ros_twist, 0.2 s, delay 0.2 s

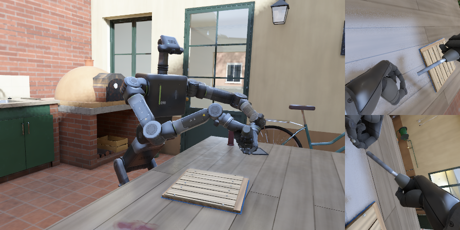R 626 34 897, 50 -15 -86, 54 83 17, 0, tips 35 64 102, 20 36 69, 5 35 70, -9 31 65, -22 30 62. L 488 165 841, -33 -86 -39, -73 -3 69, 0, tips 18 -39 106, 19 -51 108, 6 -45 63, -10 -43 56, -22 -42 51. Base. Camera 1284 -922 1198, -77 62 -14, 62 78 3

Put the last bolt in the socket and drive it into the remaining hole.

right_twist: {linear: {x: -0.015, y: 0.025, z: -0.020}, angular: {x: 0.00, y: 0.00, z: 0.00}}
right_gripper: {position: 0.000}
right_thumb: {thumb_x: 0.000, thumb_y: 0.000, thumb_z: 0.000}
right_index: {index_x: 0.000, index_y: 0.000, index_z: 0.000}
right_middle: {middle_x: 0.000, middle_y: 0.000, middle_z: 0.000}
right_ring: {ring_x: 0.000, ring_y: 0.000, ring_z: 0.000}
right_little: {little_x: 0.000, little_y: 0.000, little_z: 0.000}
left_twist: {linear: {x: 0.000, y: 0.000, z: 0.000}, angular: {x: 0.00, y: 0.00, z: 0.00}}
left_gripper: {position: 0.000}
left_thumb: {thumb_x: 0.000, thumb_y: 0.000, thumb_z: 0.000}
left_index: {index_x: 0.000, index_y: 0.000, index_z: 0.000}
left_middle: {middle_x: 0.000, middle_y: 0.000, middle_z: 0.000}
left_ring: {ring_x: 0.000, ring_y: 0.000, ring_z: 0.000}
left_little: {little_x: 0.000, little_y: 0.000, little_z: 0.000}
cmd_vel: {linear: {x: 0.000, y: 0.000}, angular: {z: 0.00}}
